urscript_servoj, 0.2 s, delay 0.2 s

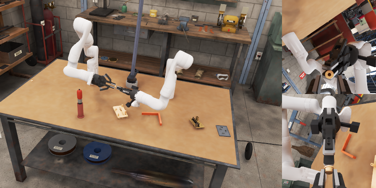R joints 13 44 19 119 -83 91 -79, 414 -37 217, -11 96 -25, 47 -17 -86, 11. L joints -13 61 -21 98 -62 82 3, 433 30 214, -34 -94 -1, 81 -30 50, 26. Camera 1915 461 1125, -84 -16 -52, -23 97 8
servoj([0.2233, 0.7741, 0.3338, 2.0798, -1.4401, 1.5880, -1.3840]) # right
rq_move(221) # right
servoj([-0.2184, 1.0700, -0.3714, 1.7188, -1.0898, 1.4339, 0.0452]) # left
rq_move(177) # left

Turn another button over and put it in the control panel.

rq_move(243) # right
servoj([-0.2045, 1.0834, -0.3902, 1.7481, -1.1278, 1.4069, 0.0745]) # left
